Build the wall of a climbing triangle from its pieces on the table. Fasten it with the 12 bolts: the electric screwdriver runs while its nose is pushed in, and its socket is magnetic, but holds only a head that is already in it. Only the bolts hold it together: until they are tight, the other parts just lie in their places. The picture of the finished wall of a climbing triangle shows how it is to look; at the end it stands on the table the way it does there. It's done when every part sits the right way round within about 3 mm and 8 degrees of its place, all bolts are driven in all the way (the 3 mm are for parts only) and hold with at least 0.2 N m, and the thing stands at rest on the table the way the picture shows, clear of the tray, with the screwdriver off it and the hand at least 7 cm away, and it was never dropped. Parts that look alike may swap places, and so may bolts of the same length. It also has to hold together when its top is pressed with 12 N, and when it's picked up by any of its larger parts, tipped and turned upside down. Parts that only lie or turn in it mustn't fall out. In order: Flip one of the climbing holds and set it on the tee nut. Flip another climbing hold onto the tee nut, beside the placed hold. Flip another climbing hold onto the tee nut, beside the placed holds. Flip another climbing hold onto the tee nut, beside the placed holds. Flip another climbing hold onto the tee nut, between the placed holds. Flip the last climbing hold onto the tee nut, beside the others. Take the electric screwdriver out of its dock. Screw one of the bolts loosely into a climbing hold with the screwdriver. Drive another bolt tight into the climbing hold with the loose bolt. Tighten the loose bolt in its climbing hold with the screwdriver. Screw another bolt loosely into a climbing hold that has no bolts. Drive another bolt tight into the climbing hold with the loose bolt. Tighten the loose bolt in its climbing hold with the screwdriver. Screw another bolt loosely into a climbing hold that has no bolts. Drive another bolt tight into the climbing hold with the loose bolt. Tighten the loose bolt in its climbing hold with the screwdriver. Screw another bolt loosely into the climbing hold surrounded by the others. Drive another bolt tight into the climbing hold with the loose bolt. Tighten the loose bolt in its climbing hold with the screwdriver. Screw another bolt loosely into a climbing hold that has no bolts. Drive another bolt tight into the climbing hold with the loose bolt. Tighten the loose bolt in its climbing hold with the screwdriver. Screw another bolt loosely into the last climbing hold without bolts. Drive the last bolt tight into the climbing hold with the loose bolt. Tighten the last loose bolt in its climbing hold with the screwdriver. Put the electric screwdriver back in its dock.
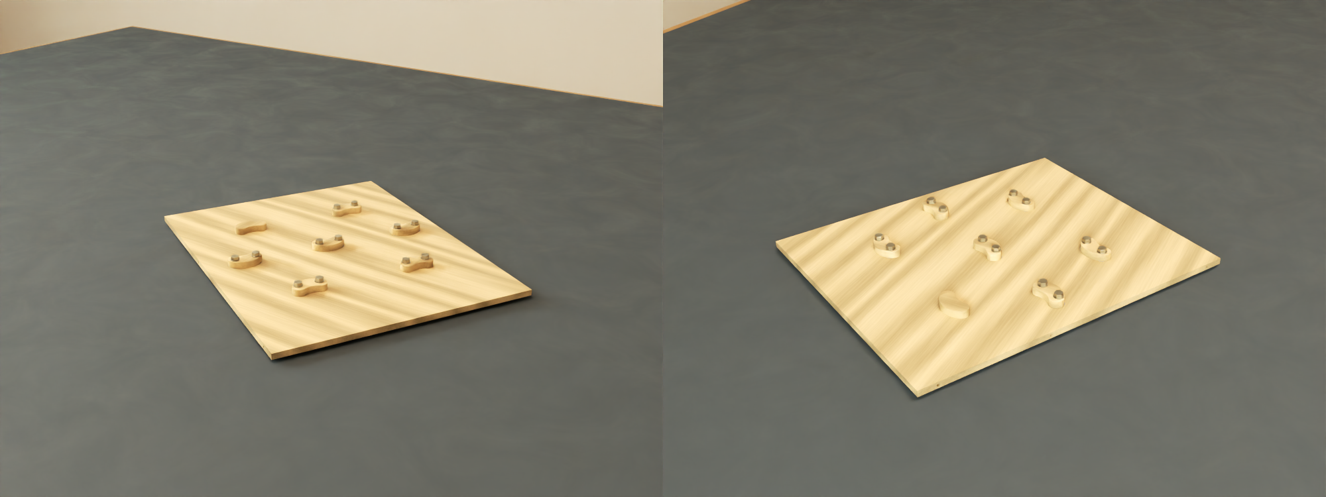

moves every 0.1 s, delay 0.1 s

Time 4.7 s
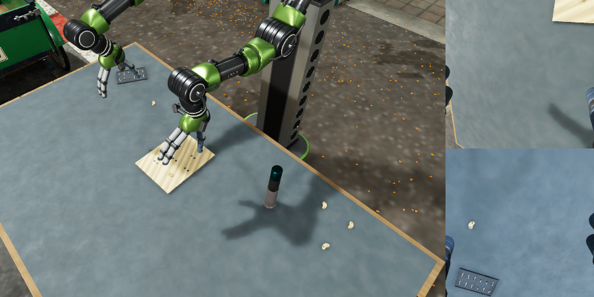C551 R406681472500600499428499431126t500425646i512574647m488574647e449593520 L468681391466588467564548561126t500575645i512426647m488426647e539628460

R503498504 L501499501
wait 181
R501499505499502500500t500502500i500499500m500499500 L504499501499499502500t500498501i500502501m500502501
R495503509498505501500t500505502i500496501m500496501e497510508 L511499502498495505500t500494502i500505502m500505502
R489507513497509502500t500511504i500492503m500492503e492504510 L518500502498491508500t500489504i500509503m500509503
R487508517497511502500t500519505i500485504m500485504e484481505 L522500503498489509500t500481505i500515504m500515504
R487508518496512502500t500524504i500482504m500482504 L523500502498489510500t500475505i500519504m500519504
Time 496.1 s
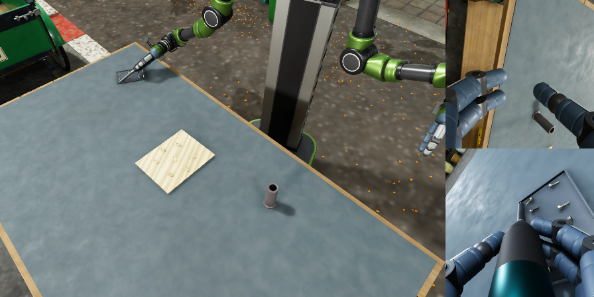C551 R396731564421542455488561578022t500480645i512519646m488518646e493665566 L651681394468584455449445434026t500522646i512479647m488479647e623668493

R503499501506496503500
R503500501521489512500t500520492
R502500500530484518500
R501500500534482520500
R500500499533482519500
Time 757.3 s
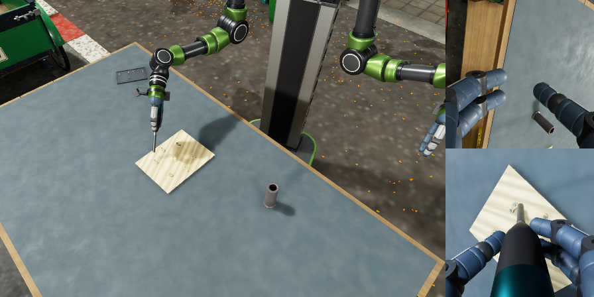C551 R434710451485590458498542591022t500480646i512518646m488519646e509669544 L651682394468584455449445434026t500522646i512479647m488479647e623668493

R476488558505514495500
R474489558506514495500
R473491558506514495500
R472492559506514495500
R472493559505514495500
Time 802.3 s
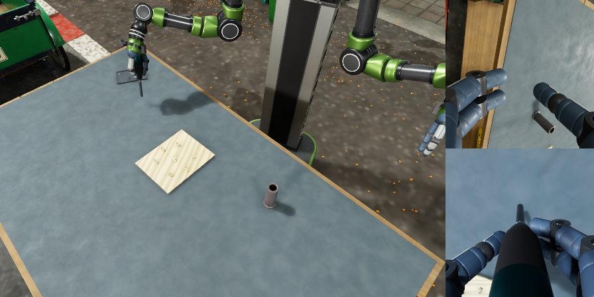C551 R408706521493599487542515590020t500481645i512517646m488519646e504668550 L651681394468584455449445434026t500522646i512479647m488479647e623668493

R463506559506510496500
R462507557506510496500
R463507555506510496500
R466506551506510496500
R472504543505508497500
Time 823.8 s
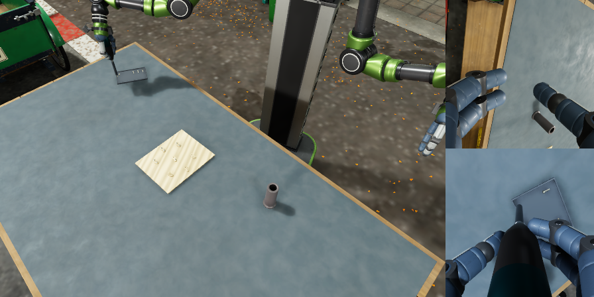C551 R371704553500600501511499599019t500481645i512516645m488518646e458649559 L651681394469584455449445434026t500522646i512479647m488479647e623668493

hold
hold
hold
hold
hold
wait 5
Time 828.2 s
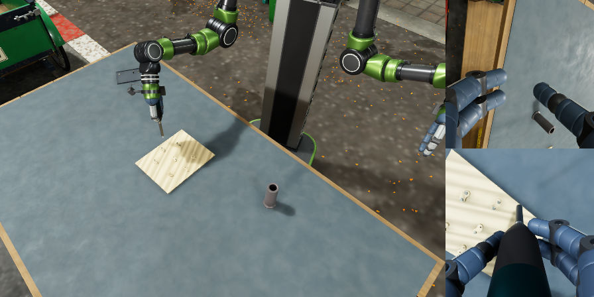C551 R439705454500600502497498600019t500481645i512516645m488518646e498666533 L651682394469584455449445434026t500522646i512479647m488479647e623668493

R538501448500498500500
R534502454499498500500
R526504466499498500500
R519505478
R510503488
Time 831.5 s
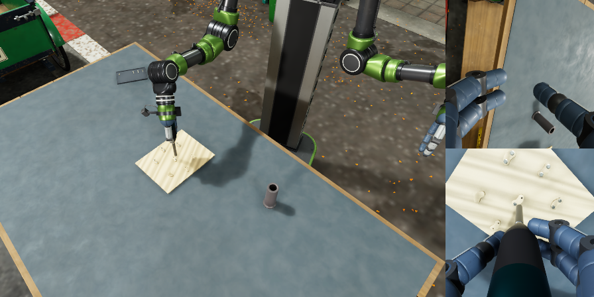C551 R451708434499600501494499600019t500481645i512516645m488518646e498663523 L651682394468584455449445434026t500522646i512479647m488479647e623668493

R493502504
R495501502
R499501501
R501500501
hold
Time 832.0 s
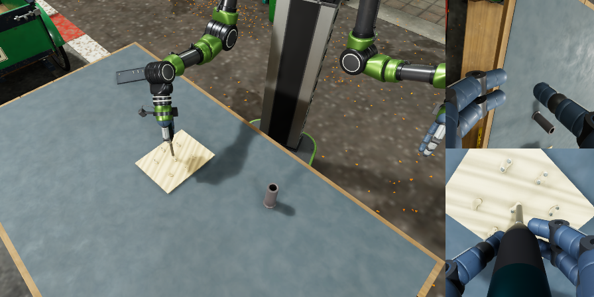C551 R449710435499600501494499600019t500481645i512516645m488518646e497663523 L651682394468584455449445434026t500522646i512479647m488479647e623668493

R500499502
hold
R498499501
R500499500
R501498500
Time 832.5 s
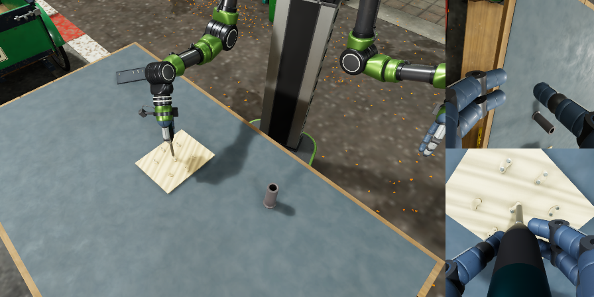C551 R449710435499600501494499600019t500481645i512516645m488518646e497663524 L651682394468584455449445434026t500522646i512479647m488479647e623668493

R502498501
R501498503
R499498503
R497498501
R498499499
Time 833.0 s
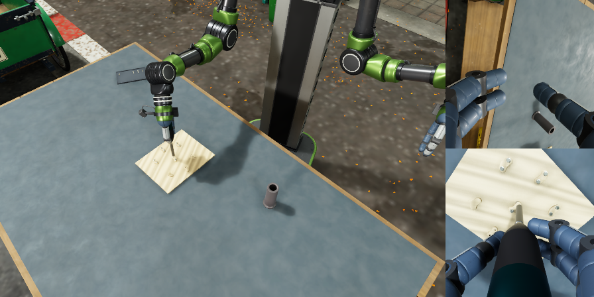C551 R449710435499600501494499600019t500481645i512516645m488518646e497663524 L651682394468584455449445434026t500522646i512479647m488479647e623668493

R501499498
R502500500
R501500501
R500501502
R500500502
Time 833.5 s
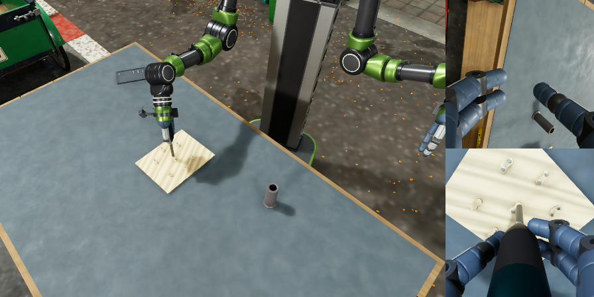C551 R449711435499600501494499600019t500481645i512516645m488518646e497663523 L651682394468584455449445434026t500522646i512479647m488479647e623668493

hold
hold
hold
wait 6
R499498500
R498499500
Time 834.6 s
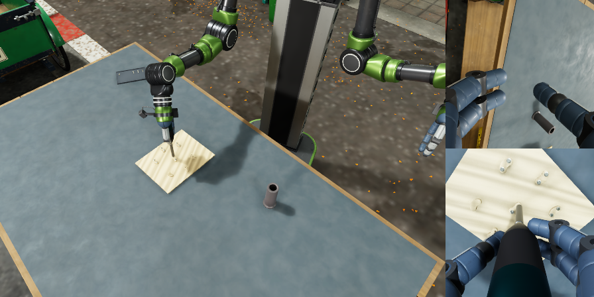C551 R449711435499600501494499600019t500481645i512516645m488518646e497663524 L651682394468584455449445434026t500522646i512479647m488479647e623668493

R497500500
R498501500
R500500500
R501500501
R501499503
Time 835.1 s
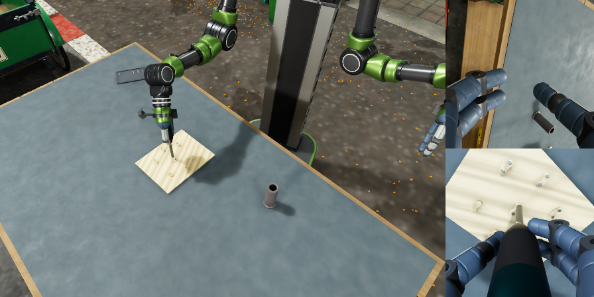C551 R448712434499600501494499600019t500481645i512516645m488518646e497663523 L651682394468584455449445434026t500522646i512479647m488479647e623668493

R500499503
R499498501
hold
R501499499
R502499501
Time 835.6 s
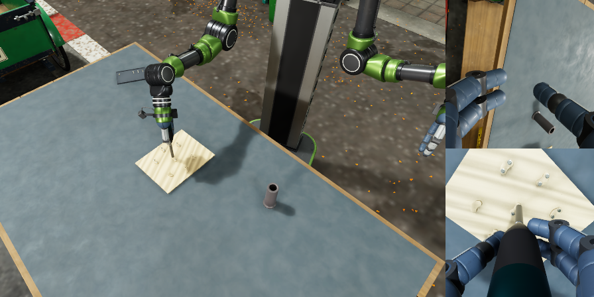C551 R448712435499600501494499600019t500481645i512516645m488518646e497663523 L651682394468584455449445434026t500522646i512479647m488479647e623668493

R502499503
R500499503
R498499501
R498499499
R500499499
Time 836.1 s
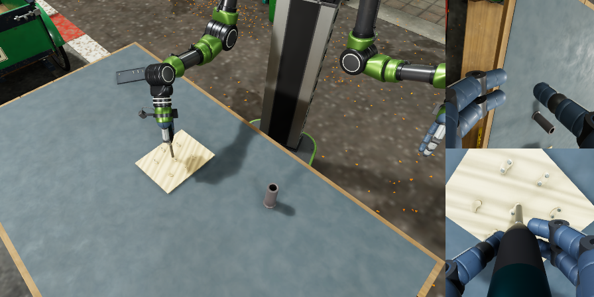C551 R449712435499600501494499600019t500481645i512516645m488518646e497663523 L651682394468584455449445434026t500522646i512479647m488479647e623668493

R502499500
R502499503
R502499504
R500500503
hold
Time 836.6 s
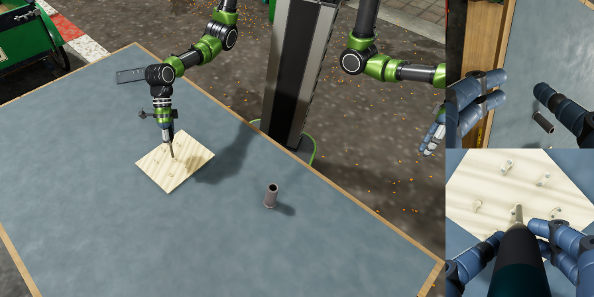C551 R449712435499600501494499600019t500481645i512516645m488518646e497663523 L651682394468584455449445434026t500522646i512479647m488479647e623668493

R499500501
hold
hold
hold
hold
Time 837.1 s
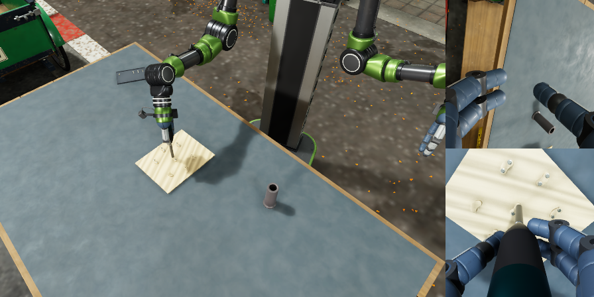C551 R449712435499600501494499600019t500481645i512516645m488518646e497663523 L651682394468584455449445434026t500522646i512479647m488479647e623668493

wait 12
R500501501
R500502502
R500504502
R500506502
R500507502
hold
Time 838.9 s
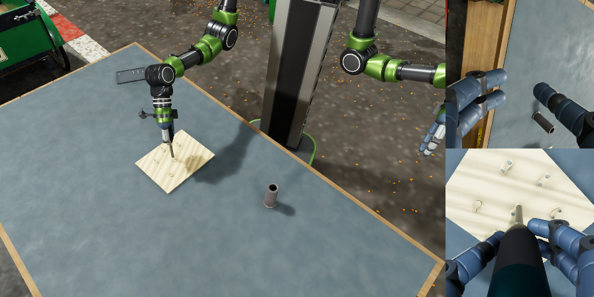C551 R449712435499600500494500600019t500481645i512516645m488518646e497663523 L651682394468584455449445434026t500522646i512479647m488479647e623668493

hold
hold
R500504501
hold
hold
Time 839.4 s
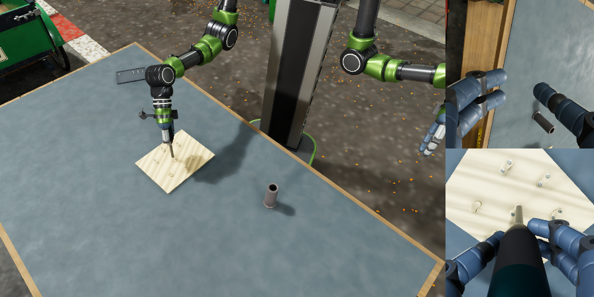C551 R449713435499600500494500600019t500481645i512516645m488518646e497663523 L651682394468584455449445434026t500522646i512479647m488479647e623668493

hold
R500504502
hold
hold
hold
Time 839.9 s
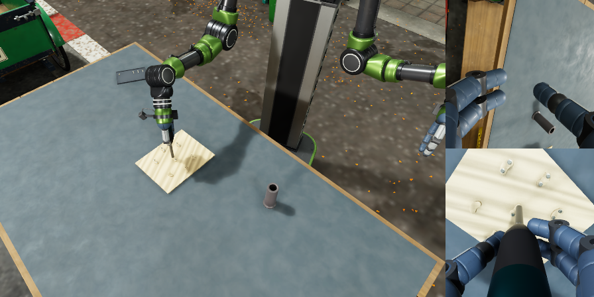C551 R449713435499600500494499600019t500481645i512516645m488518646e497663523 L651682394468584455449445434026t500522646i512479647m488479647e623668493

hold
hold
hold
hold
R500502502
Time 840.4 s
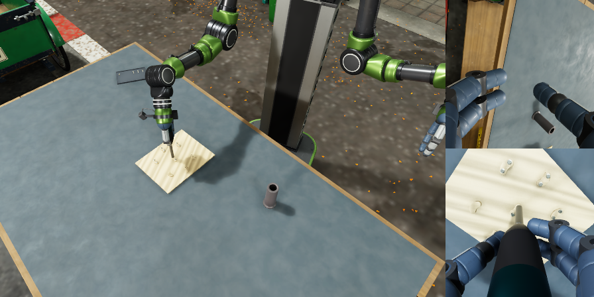C551 R449713435499600500494500600019t500481645i512516645m488518646e497663523 L651682394468584455449445434026t500522646i512479647m488479647e623668493

R500500502
R500499502
hold
hold
hold
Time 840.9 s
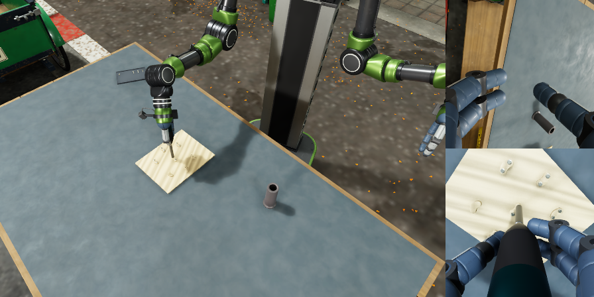C551 R448713435499600500494500600019t500481645i512516645m488518646e497663523 L651682394468584455449445434026t500522646i512479647m488479647e623668493

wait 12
R500501502
R500500502
R500498502t500518493i500487494m500485494
Rt500515495i500490496m500487496
R499499501t500512496i500492497m500490497
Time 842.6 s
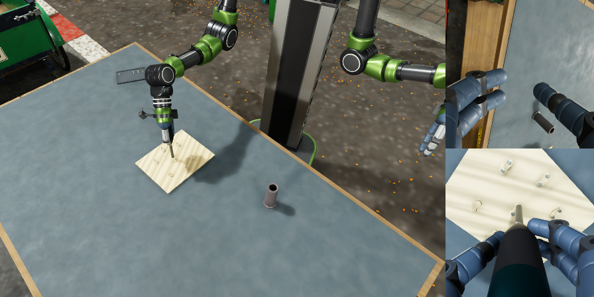C551 R449712435499600500494500600019t500481645i512516645m488518646e497663524 L651682394468584455449445434026t500522646i512479647m488479647e623668493

R497499501t500510497i500493497m500491497
R495499501t500509497i500495498m500492497
R494499501t500508498m500493498
R494499501t500507498i500496499m500494498
hold
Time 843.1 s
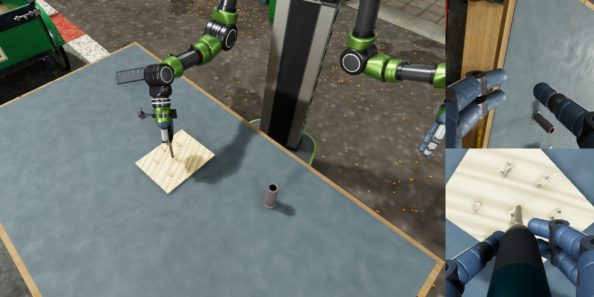C551 R448712435500600501494499600020t500480646i512516645m488518646e497663523 L651682394468584455449445434026t500522646i512479647m488479647e623668493

Rt500507498i500497499
R499501500t500506498m500495498
R501504500t500505499i500498499m500496499
Rt500502500i500499500m500499500
Rt500499500i500501500m500501500
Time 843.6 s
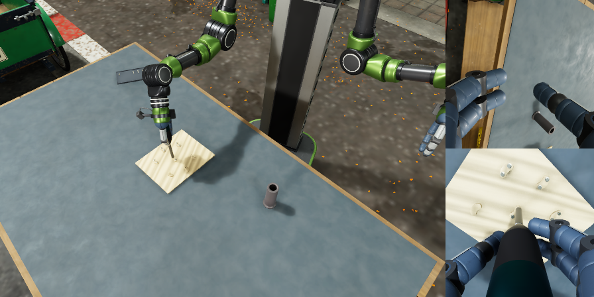C551 R447712435500600501494499600021t500480646i512517646m488519646e496663523 L651682394468584455449445434026t500522646i512479647m488479647e623668493

Rt500498500i500502500m500502500
Rt500496500i500503500m500503500
Rt500495500i500504500m500504500
R501502502t500493500i500508501m500507500
hold
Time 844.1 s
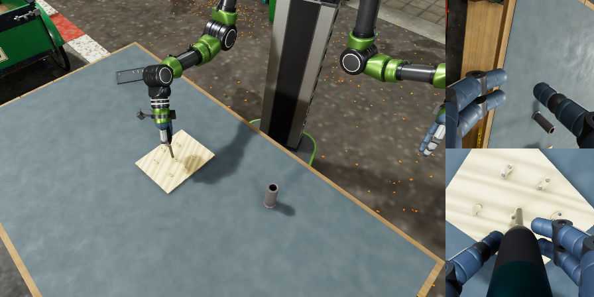C551 R447713435499600501494499600028t500476646i512520646m488522647e496663523 L651682394468584455449445434026t500522646i512479647m488479647e623668493

Rt500497499i500506500m500504500
Ri500503500
R501502501
R504502501
R508501501
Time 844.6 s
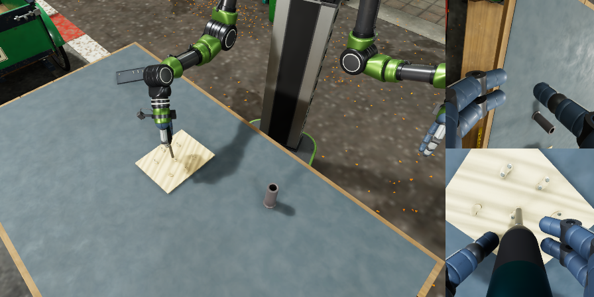C551 R447713435499600501494499600039t500471645i512527647m488528647e496663523 L651682394468584455449445434026t500522646i512479647m488479647e623668493

R508501501499500500500
hold
hold
hold
hold
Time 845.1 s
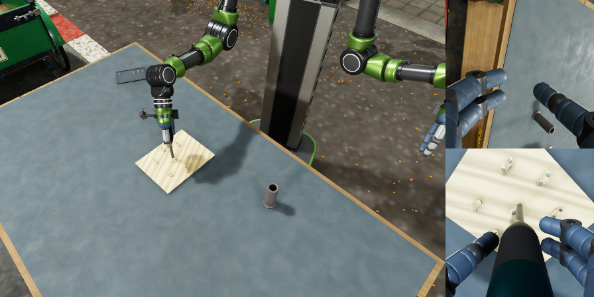C551 R449713435499600500494500600040t500471645i512527647m488528647e497663524 L651682394468584455449445434026t500522646i512479647m488479647e623668493

Rt500504500i500495500m500495500
hold
Rt500504500i500495500m500495500
Rt500504500i500495500m500495500
Rt500504500i500495500m500495500
Rt500504500i500495500m500495500
